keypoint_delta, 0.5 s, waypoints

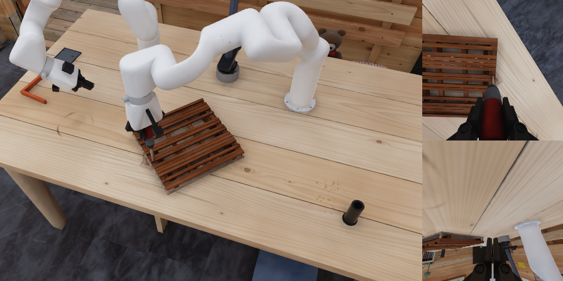R -498 1021 1097, 70 70 15, -8 -14 99, 2. L -211 921 773, 0 100 -3, -84 -2 -55, 31. Camera 1122, -1 78 62, 100 1 0

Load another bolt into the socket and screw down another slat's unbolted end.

R593532450535454504533458496 L501507498525500521472499487
